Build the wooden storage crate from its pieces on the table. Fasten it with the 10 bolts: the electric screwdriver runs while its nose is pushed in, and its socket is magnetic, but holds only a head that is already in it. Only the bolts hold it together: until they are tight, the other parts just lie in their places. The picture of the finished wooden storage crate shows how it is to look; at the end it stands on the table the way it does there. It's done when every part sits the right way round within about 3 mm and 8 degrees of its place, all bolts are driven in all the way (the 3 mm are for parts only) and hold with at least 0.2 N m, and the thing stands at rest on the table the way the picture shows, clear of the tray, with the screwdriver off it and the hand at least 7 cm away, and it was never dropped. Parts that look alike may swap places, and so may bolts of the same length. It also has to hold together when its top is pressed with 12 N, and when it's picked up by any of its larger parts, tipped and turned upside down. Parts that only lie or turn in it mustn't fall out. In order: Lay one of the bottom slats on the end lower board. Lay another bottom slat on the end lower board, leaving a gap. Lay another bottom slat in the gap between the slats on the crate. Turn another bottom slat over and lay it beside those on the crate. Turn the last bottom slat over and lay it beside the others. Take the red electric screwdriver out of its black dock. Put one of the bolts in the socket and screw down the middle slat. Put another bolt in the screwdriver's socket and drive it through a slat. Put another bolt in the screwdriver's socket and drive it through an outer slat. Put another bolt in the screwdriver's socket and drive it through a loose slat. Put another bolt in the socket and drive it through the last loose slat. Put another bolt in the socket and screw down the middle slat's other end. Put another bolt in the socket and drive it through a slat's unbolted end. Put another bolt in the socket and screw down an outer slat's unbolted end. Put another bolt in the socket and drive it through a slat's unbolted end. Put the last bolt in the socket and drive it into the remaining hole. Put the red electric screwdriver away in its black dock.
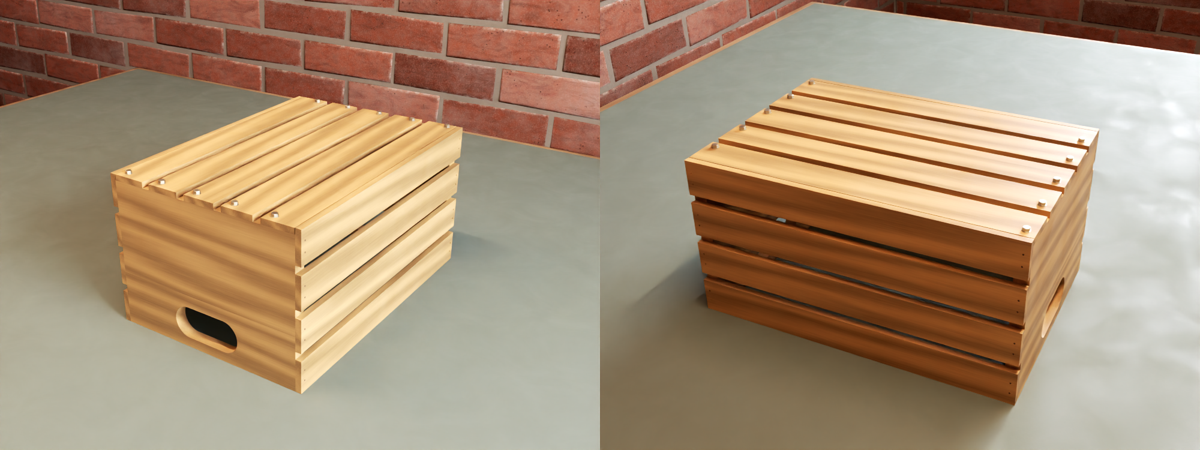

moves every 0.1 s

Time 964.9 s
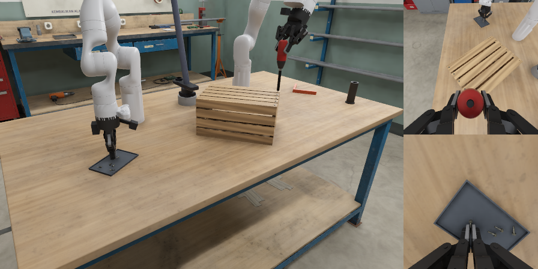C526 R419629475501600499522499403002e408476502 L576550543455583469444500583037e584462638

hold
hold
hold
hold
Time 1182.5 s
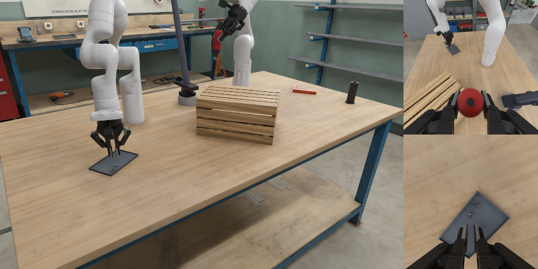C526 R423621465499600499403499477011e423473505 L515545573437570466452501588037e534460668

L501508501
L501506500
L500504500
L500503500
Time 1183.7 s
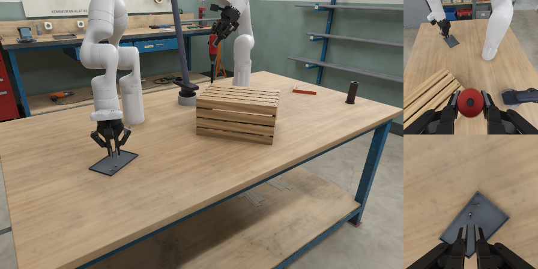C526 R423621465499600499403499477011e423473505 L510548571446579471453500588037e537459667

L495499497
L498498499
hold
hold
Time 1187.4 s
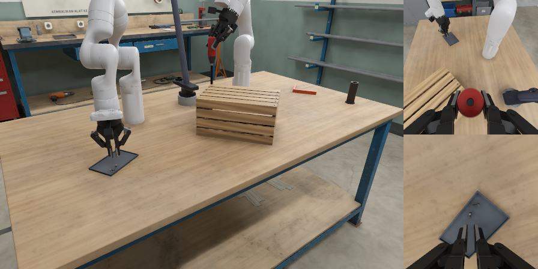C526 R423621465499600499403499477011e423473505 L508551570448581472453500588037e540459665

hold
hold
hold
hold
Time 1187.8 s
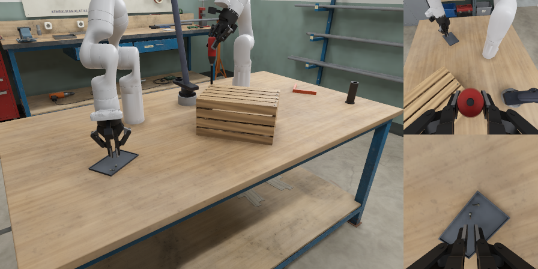C526 R423621465500600499403499477011e423473505 L508551570448581472453500588037e540459665

hold
hold
hold
hold
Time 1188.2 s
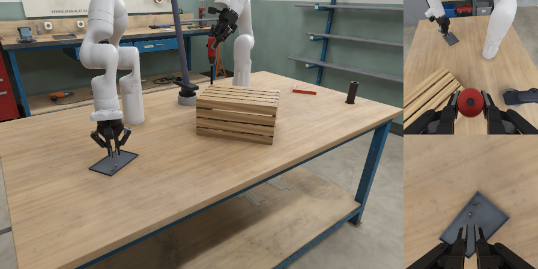C526 R423621465500600499403499477011e423473505 L508551570448581472453500588037e540458665

L501505501
hold
hold
hold
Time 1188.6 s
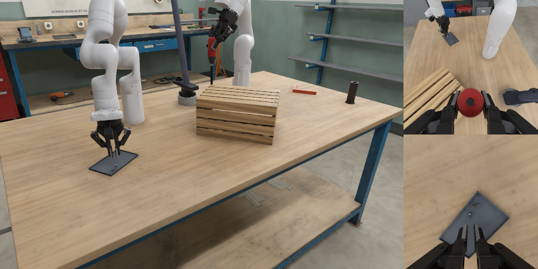C526 R423621465500600499403499477011e423473505 L508551570448581472453500588037e541458665

hold
hold
hold
hold
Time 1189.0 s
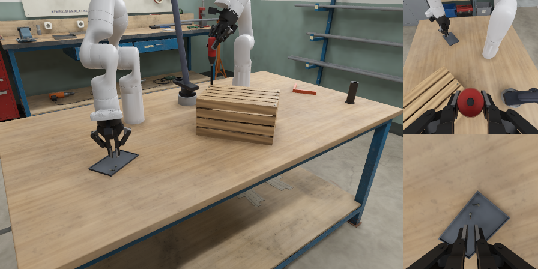C526 R423621465500600499403499477011e423473505 L508551570448580472452500588037e541458665

hold
L501505501
hold
hold
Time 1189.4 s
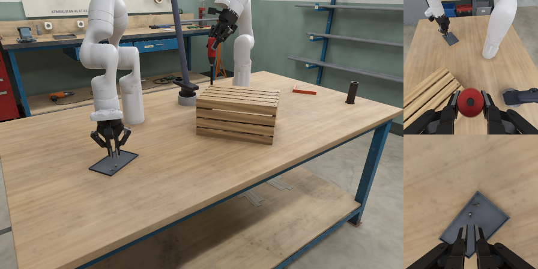C526 R423621465500600499403499477011e423473505 L508551569448581472453500588037e541458665

hold
hold
hold
hold
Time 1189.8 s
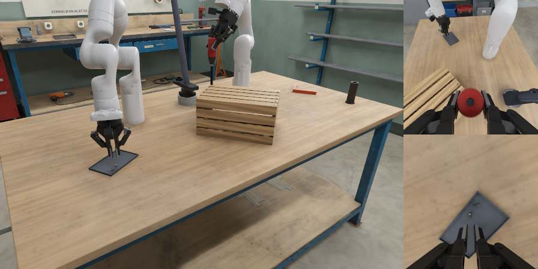C526 R423621465500600499403499477011e423473505 L508551569448580471452500588037e541458665

L500505501
hold
hold
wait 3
L501504501
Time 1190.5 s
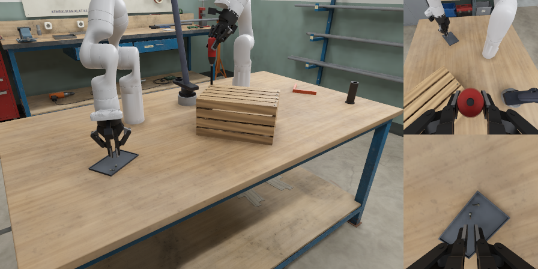C526 R423621465500600499403499477011e423473505 L508551569448581472453500588037e541458665

hold
hold
hold
hold
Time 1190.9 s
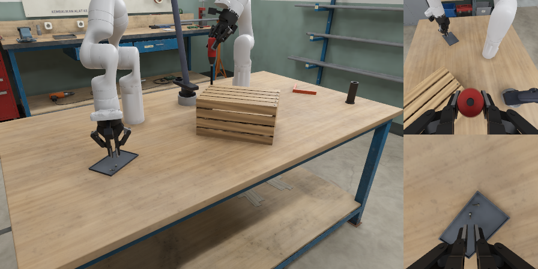C526 R423621465500600499403499477011e423473505 L508551569448581472453500588037e541458665

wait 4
L500505501
hold
hold
hold
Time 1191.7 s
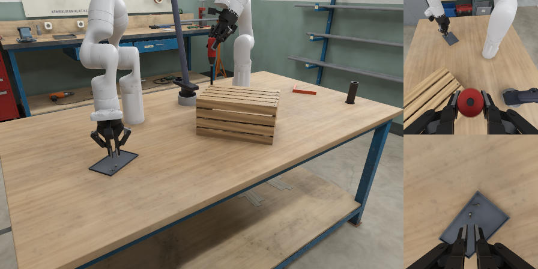C526 R423621465500600499403499477011e423473505 L508551569448581472453500588037e541458665

hold
hold
hold
hold
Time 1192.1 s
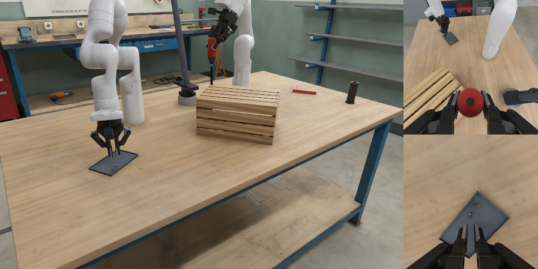C526 R423621465500600499403499477011e423473505 L508551569448581472453500588037e541458665

hold
hold
hold
hold
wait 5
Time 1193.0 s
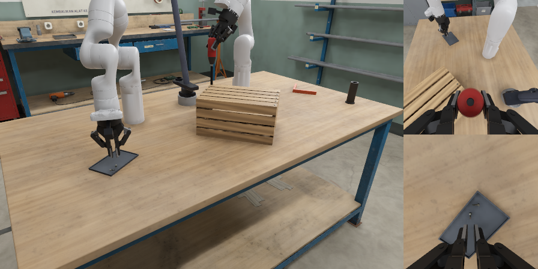C526 R423621465500600499403499477011e423473505 L508551569448581472453500588037e541458665

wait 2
R500502500
R500504500
R500506500
R501506499
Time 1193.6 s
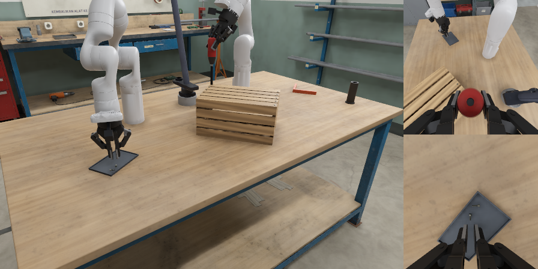C526 R423622465499600499403499477011e423474503 L508551569448581472453500588037e541458665

R501507500
R501506500
R500506500
R500505498
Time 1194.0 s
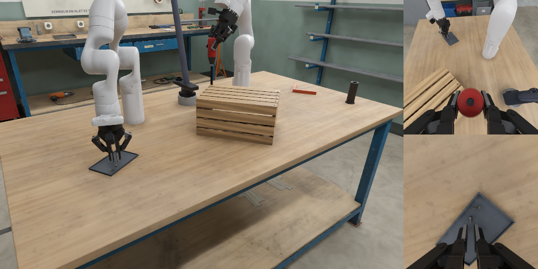C526 R424625465499600499403499477011e423476501 L508551569448581472453500588037e541458665

R500505499
R499505500
R499506501
R499505500
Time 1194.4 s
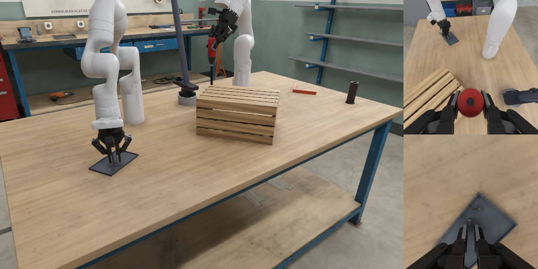C526 R423628465500600499403499477011e423477499 L508551569448581472453500588037e541458665

R500504500
R500505500
R501505500
R501504500
R500500500
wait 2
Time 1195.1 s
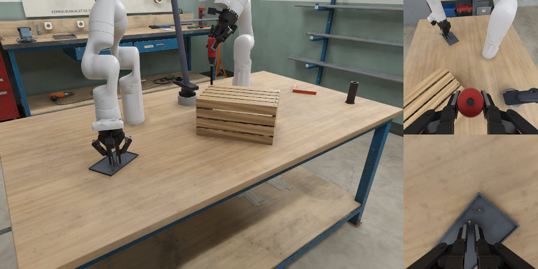C526 R423629465499600499403499477011e423478498 L508551569448581472453500588037e541458665

hold
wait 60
R500500500500500500489
hold
hold
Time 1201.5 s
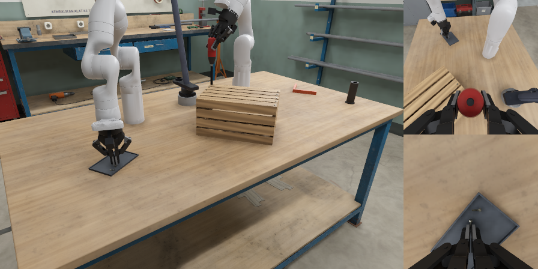C526 R423629465499600499403499477002e423478498 L508551569448581472453500588037e541458665

hold
hold
hold
hold
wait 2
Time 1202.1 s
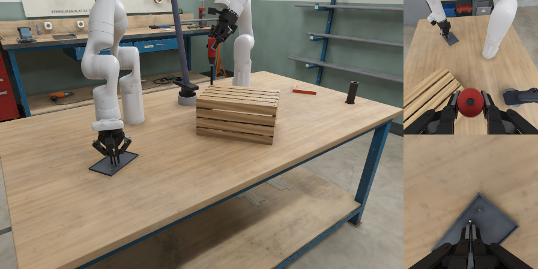C526 R423629465499600499403499477002e423478498 L508551569448581472453500588037e541458665

hold
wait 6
L501504501
hold
hold
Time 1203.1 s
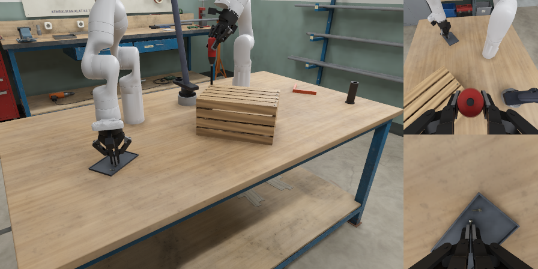C526 R423629465499600499403499477002e423478498 L508551570448581472453500588037e541458665

hold
hold
hold
hold
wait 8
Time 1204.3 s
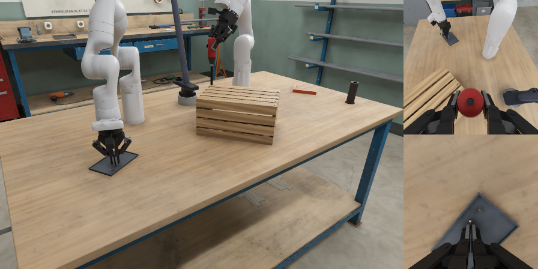C526 R423629465499600499403499477002e423478498 L508551569448581472453500588037e541458665

hold
hold
hold
hold
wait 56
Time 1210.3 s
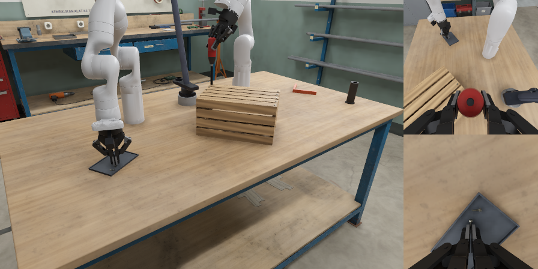C526 R423629465499600499403499477002e423478498 L508551569448581472453500588037e541458665

hold
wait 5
R501497500 L500500502
R501488500 L501490502
R502476499501499499500 L500481502
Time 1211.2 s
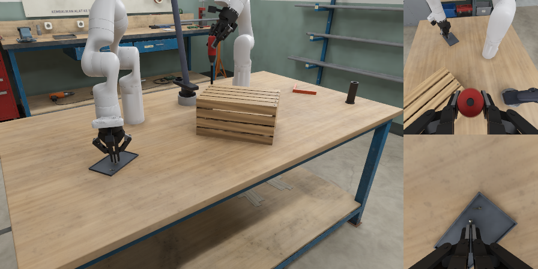C526 R424625465500600499403499477002e423477500 L508549570448581472452501588037e539459666

R506466496502495496500 L500474501
R511463494504490492500 L497473497
R515467493505485489500 L492477485
R520473491506482486500 L488482476500500500500
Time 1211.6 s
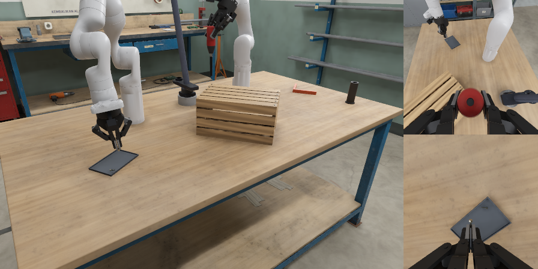C526 R429611462511599505409512461002e417471508 L506539566449581472453501588037e537459667

R525477489506480483500 L490487473500499500500
R529480489505479481500 L493490475
R532483489504479480500 L497493476499499501500
R535485490503479479500 L499495476499499501500
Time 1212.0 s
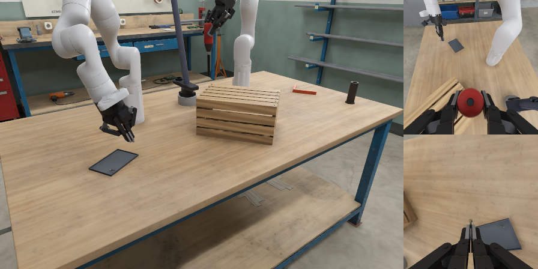C526 R441602457533593517431536437002e406476503 L504536556449581472452500587037e560457656

R538488492502479477500 L499498474
R541492495501479476500 L499500471499498500500
R542495498500479475500 L500502466
R542498502499480475500 L501504460500498500500
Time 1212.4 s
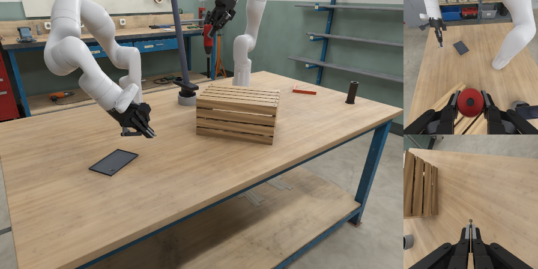C526 R458598456554578531469553421002e397487491 L503536542450581470450501587037e575460640

R541500507498482474500 L505508453500498500500
R540502511497483473500 L505512450499498500500
R537504515496484472500 L506513450499498500500
R534505518495486473500 L505513453500498500500
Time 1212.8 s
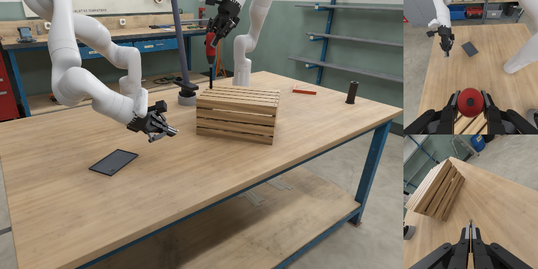C526 R474599461571556543510552415002e388503480 L505542521451581470448500585037e580466618

R532506522495487473500 L506515454499498500500e504520458
R531507525494489473500 L506516456499498500500
R528508527494491473500 L505516460499498500500
R525508528494492473500 L502514465499498500500
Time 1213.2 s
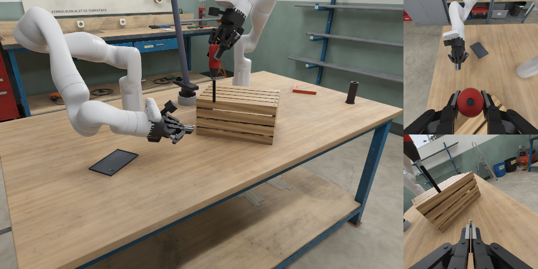C526 R487602471580531551541533415002e380525472 L507549503451581468446500584037e581475601

R523508529494493474500 L500513470
R522507530494494474500 L499511475499498500500
R521506529494496476500 L496511481
R518506526495498480500 L495509487
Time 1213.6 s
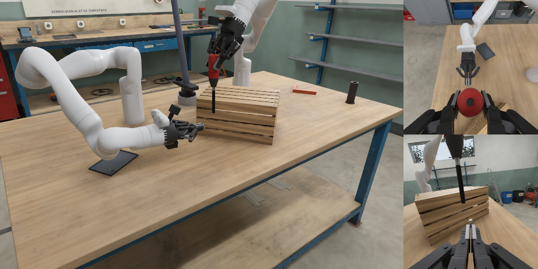C526 R496605483583506556555507417002e374551467 L506555493452581467444501583037e578481591

R518505524497499487500 L498507494500500500500
R517503519499500493500 L501504498
R513501513 L501502501
R509500508500500499500
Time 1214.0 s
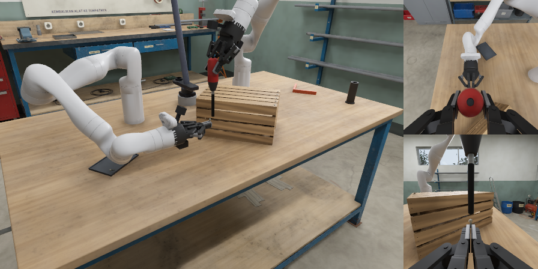C526 R503606490583499556556500417002e375563466 L506557493452581467444501583037e578483590

R507500504 L500498500
R505500504
hold
R501500501
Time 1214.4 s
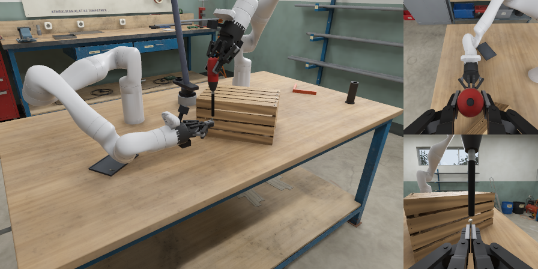C526 R504606492583498556556500417002e376564466 L506557492452581467444501583037e578483590

hold
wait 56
R500500500500500500507
L500500500
L499501501
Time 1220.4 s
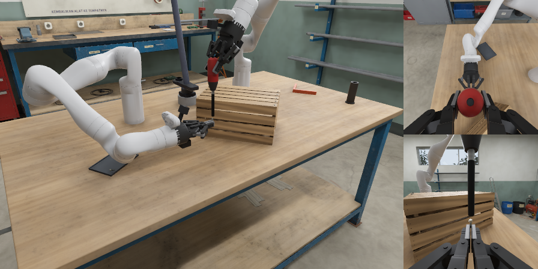C526 R504606491583499556556500417002e376564466 L506557492452581467444501583037e578483590

L499502501
L499502501
L501502501
L501503501
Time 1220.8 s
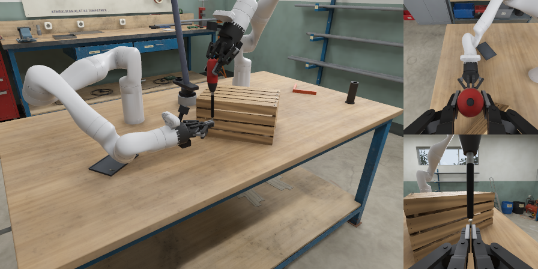C526 R504606491583499556556500417003e376564466 L505558493452581467444501583037e578483590

L501504500e504503498
L500506500
L500508500
R500498500 L501508500
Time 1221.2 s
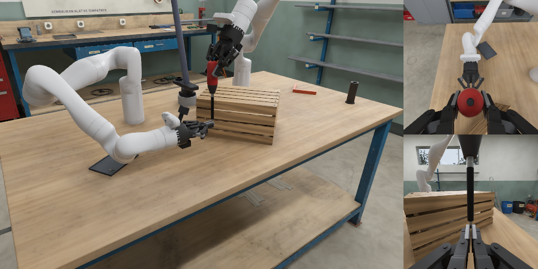C526 R504607491583499556556500417003e376564466 L505560493452581466444501583037e579483589

hold
L501502501
hold
hold
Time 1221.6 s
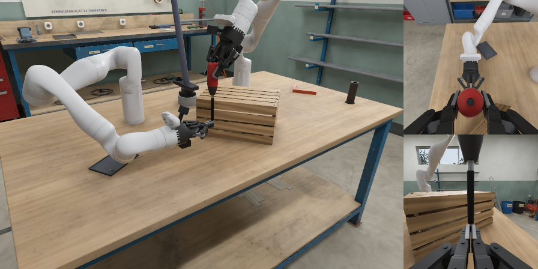C526 R504607491583499556556500417002e376564466 L506561493452581466444501583037e579484589

hold
R500498500500500500490
hold
L500503500
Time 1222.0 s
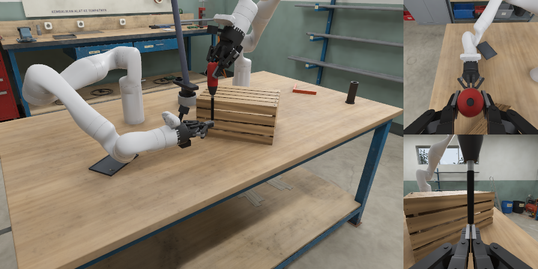C526 R504607491583499556556500417001e376563466 L506561493452581466444501583037e579484589

hold
hold
R500499500
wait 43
L501504501
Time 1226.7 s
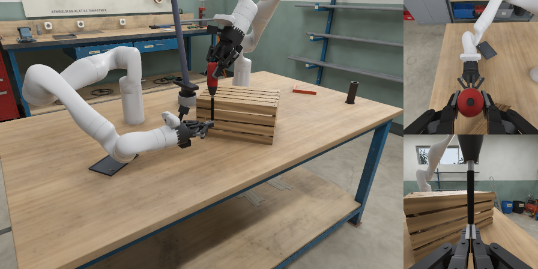C526 R504607491583499556556500417001e376563466 L506561492452581467444501583037e579484589

L501506501
L502506501
L501506501
L501506501
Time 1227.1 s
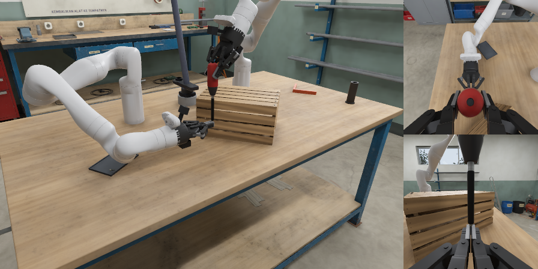C526 R504607491583499556556500417001e376564466 L506561493452581466444501583037e580484589

L501506501
hold
L500505500
L500502501
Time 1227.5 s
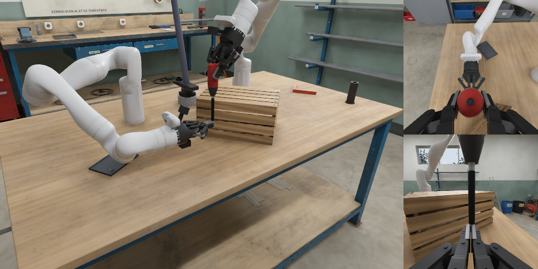C526 R504607491583500556556500417002e376563466 L506561492452581466444501583037e580484589

L500500501
hold
hold
hold
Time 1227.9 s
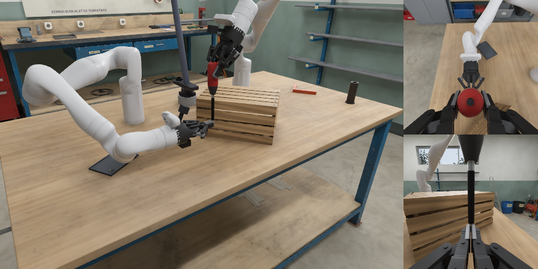C526 R504607491583499556556500417002e376563466 L506561493452581466444501583037e579483589

hold
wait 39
L500504501
L501505502
L501506502
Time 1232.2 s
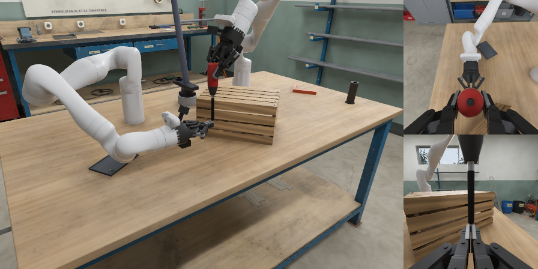C526 R504607491583499556556500417002e376563466 L506561493452581466444501583037e579483589

L501506502
L501507501
hold
L500506501
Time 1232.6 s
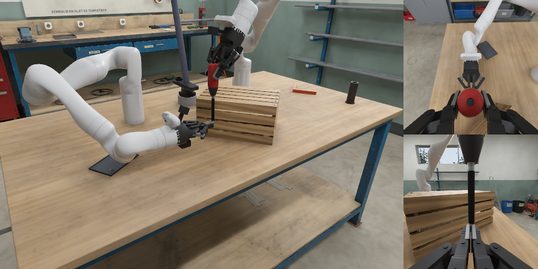C526 R504607491583500556556500417002e376563466 L506562493452581466444501583037e580483589

L499505501
L499503501
L499501501
L500501501
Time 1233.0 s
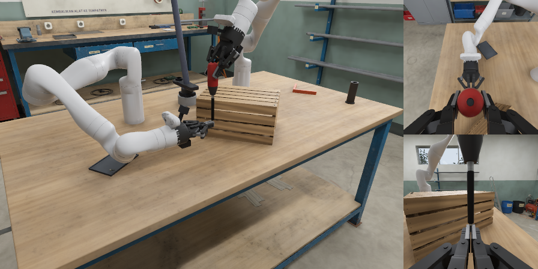C526 R504607491583499556556500417002e376563466 L506561493452581466444501583037e579483589

hold
hold
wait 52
L500500501
L500496501
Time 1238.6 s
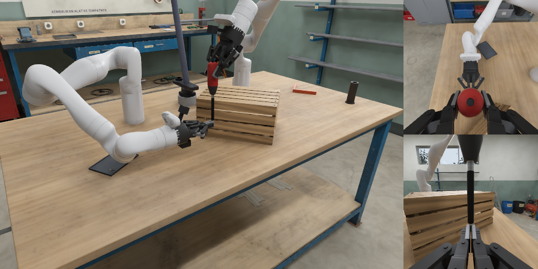C526 R504607491583499556556500417002e376563466 L506560493452581466444501583037e579483589

L500493501
L500491500
L499490499
R500502500
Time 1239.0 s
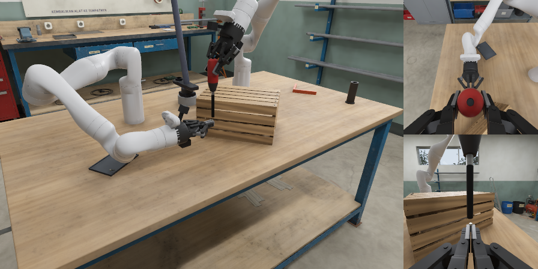C526 R504606491583499556556500417002e376563466 L506558493452581467444501583037e578483590

L500498500
hold
hold
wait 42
R500500500500500500507
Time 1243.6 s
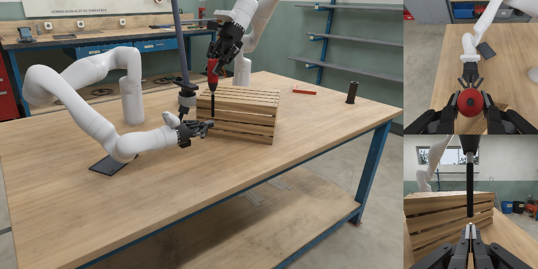C526 R504607491583499556556500417002e376564466 L506558493452581467444501583037e578483590

L499500499
L497503497
L496505497
L498504499
